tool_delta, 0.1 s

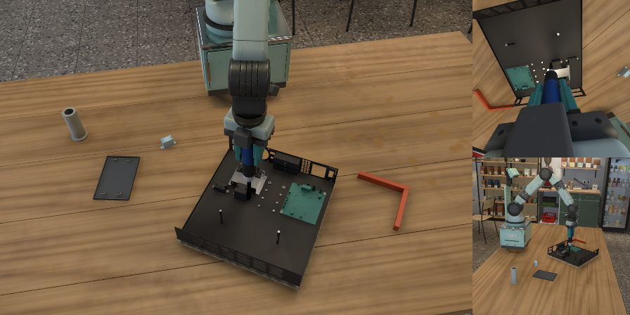R 14 700 594, 0 100 1, -92 -1 39, 33. Camera 892, -2 76 64, 100 2 0

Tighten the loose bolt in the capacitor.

R500500497500500500468
